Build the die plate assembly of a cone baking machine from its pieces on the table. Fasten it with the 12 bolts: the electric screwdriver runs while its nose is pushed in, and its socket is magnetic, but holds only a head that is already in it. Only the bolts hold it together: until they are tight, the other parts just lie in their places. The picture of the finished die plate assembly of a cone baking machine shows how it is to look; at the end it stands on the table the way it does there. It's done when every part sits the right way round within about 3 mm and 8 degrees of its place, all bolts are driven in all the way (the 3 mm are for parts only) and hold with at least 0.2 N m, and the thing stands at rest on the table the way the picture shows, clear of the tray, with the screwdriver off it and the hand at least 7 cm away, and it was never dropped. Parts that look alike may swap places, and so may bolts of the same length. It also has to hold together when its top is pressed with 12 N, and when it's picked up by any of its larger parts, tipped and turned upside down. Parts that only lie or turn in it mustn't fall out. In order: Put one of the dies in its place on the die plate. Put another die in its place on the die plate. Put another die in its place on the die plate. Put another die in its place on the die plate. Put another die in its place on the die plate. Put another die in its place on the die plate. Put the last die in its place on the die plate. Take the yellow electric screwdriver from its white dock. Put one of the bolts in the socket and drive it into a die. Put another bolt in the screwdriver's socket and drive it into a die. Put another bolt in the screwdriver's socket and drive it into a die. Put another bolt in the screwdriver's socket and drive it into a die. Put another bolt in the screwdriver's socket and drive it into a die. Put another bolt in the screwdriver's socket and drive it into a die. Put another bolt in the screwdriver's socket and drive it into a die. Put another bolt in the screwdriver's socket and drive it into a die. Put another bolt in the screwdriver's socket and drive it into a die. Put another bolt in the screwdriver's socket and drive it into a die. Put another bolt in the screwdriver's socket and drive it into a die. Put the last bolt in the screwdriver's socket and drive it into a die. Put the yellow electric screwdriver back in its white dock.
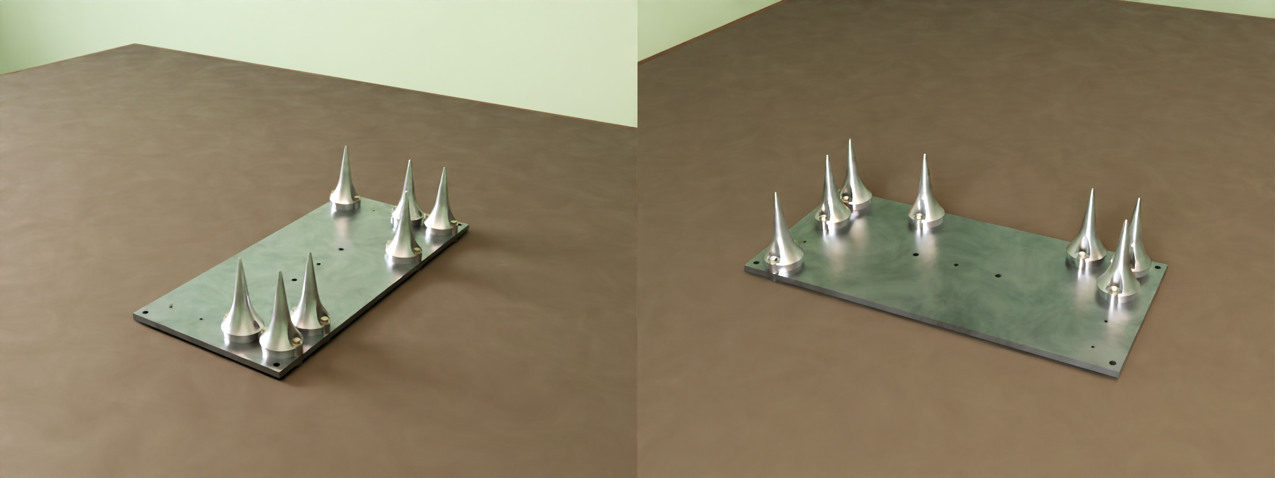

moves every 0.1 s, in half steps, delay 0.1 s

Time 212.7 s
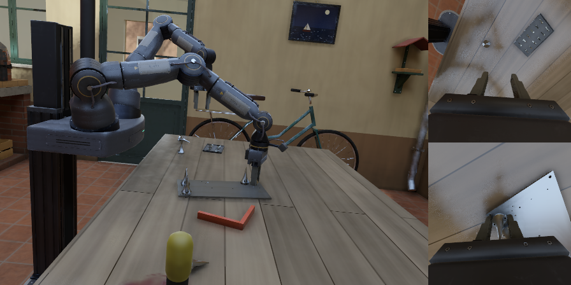C513 R550602528500600500464500407032e482505537 L493549614499600500588500547048e438459660

R498500498500500498507
hold
hold
hold
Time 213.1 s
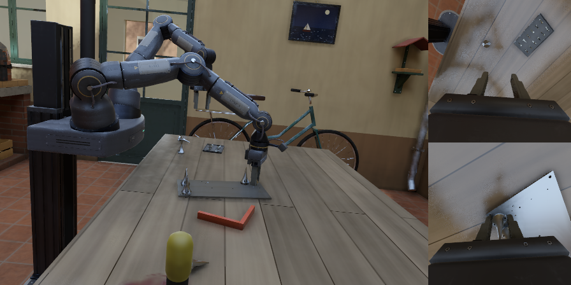C513 R550602528501600500464500407039e482504537 L493549614499600500588500547048e438459660

R498500500
R498496500
R498480500
R498462500
R498442500
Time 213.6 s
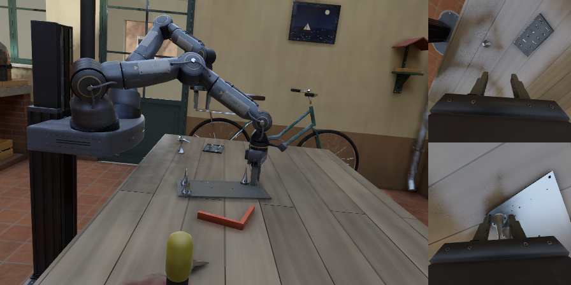C513 R550599528501600500464500407039e481502537 L493549614499600500588500547048e438459660

R496430497
R498424498
R498430498
R498454498
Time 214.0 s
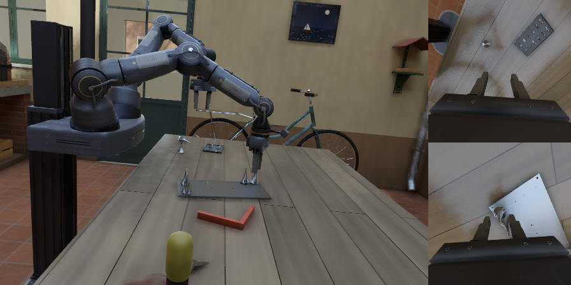C513 R550585528501600500464500407039e479492537 L493549614499600500588500547048e438459660

hold
hold
hold
hold
B497504500
